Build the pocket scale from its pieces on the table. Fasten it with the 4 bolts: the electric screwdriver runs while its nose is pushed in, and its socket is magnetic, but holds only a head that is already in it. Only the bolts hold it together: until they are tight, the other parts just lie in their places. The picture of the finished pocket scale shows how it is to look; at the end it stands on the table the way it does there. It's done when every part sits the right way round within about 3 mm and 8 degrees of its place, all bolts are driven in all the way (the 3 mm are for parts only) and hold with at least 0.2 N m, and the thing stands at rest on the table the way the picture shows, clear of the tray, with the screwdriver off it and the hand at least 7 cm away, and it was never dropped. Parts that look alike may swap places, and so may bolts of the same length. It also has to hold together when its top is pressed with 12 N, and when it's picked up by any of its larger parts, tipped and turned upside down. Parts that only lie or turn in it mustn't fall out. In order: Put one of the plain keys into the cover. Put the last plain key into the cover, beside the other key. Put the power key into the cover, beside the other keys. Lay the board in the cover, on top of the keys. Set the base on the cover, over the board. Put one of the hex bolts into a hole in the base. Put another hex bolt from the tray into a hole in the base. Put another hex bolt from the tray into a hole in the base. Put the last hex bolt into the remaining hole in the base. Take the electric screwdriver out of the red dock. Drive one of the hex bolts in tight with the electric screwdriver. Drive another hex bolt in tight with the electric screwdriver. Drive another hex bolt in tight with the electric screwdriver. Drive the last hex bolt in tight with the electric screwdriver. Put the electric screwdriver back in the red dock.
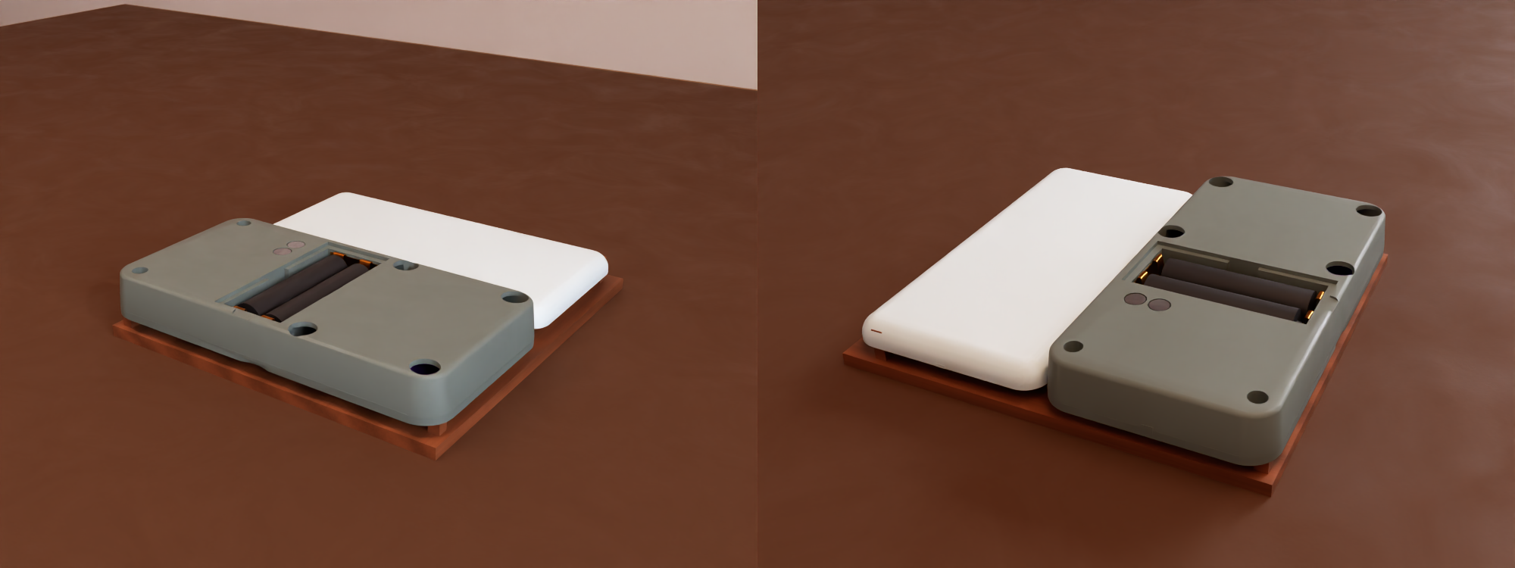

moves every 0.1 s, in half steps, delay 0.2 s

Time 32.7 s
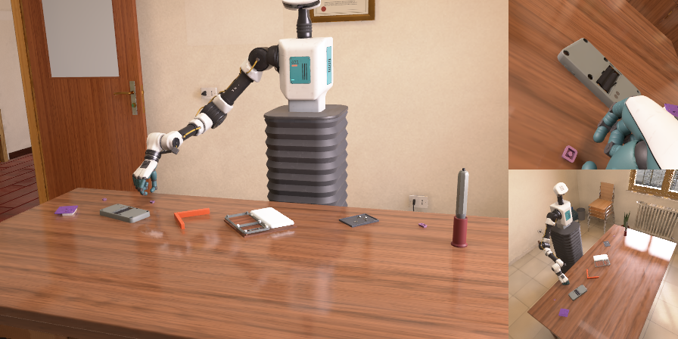C514 R387656764500600500453500412013t517527607i518566608m507543574r490540566l478539560e451589843

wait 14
R504500499
R508514497500498502500
R513528494500496502500
R513530494
R509524495
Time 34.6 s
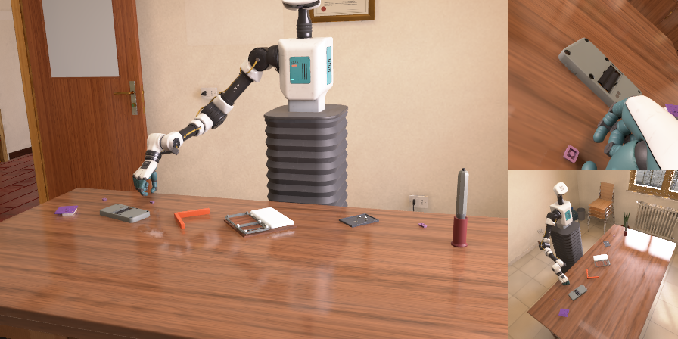C514 R387656764500600500453500412013t517527607i518566608m507543574r490540566l478539560e451590842

R504518499
R502512500
R502504500
hold
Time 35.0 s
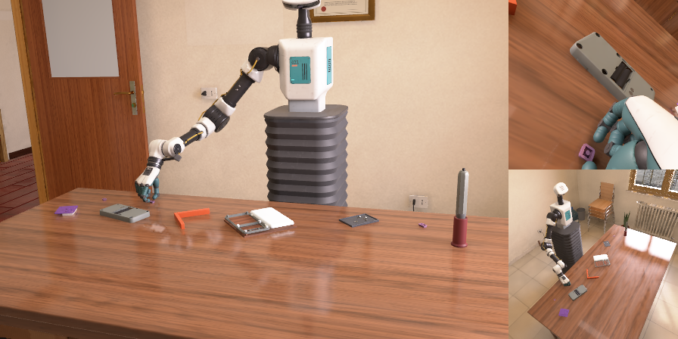C514 R388663763499600500455500411013t517527607i518566608m507543574r490540566l478539560e454592839

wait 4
R504498501
R504502501
R502502502
R502502502
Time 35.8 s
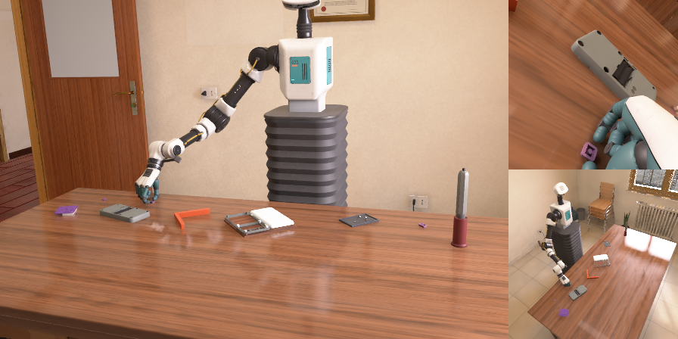C514 R388664763499600500455499411013t517527607i518566608m507543574r490540566l478539560e454593838

R502502502
R502496500
hold
hold
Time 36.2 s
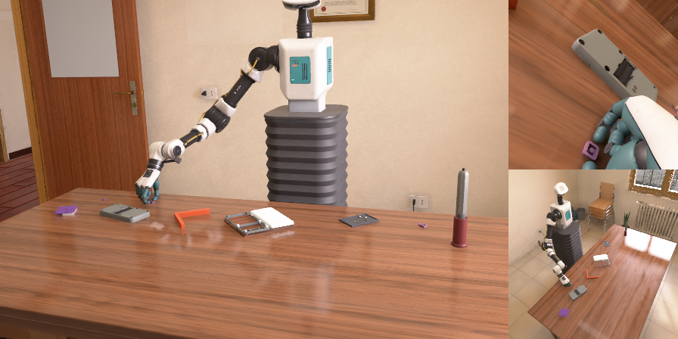C514 R388665764499600499455499411013t517527607i518566607m507543574r490540566l478539560e454593838

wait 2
Ri499501500
hold
R502494500
R502490500t500503500i500498500
Rt500505500i501495500
hold
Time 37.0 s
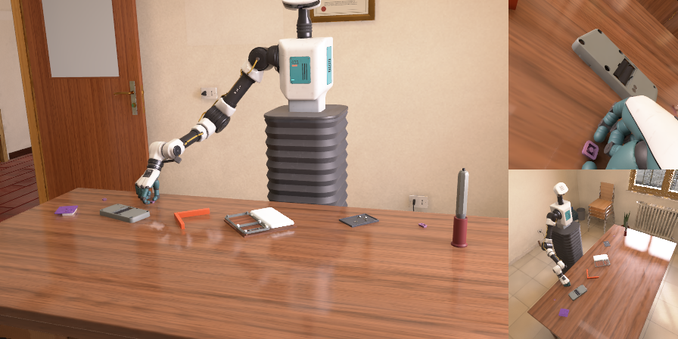C514 R388665764499600500455499411013t517527607i517567608m507543574r490540566l478539560e454593838

Rt500503500i501495500
Ri500495500
Rt500501500i500495500
Rt500499500i500499500
